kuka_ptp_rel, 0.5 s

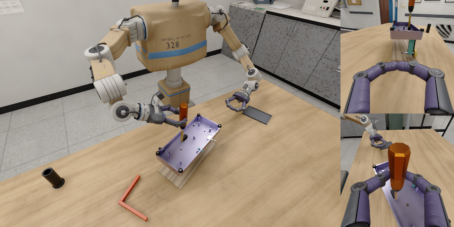R joints 87 44 -84 48 -66 58 116, 520 -265 270, 16 89 -43, 98 -18 -1, 22, tips 0 -19 145, 0 19 146. L joints 33 31 -46 71 -36 30 120, 474 82 119, 33 -94 -13, -94 -34 7, 0, tips 0 6 130, 0 -5 130. Torso joints 503. Base. Camera 911 -528 717, -65 35 -68, 49 87 -2

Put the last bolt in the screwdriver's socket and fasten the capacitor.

R: PTP_REL {A1 -0.39, A2 -0.41, A3 -0.63, A4 -0.75, A5 0.56, A6 0.49, A7 -0.35}
R: GRIP(7.1)
L: PTP_REL {A1 0.08, A2 -0.05, A3 -0.04, A4 -0.14, A5 -0.03, A6 0.04, A7 0.00}
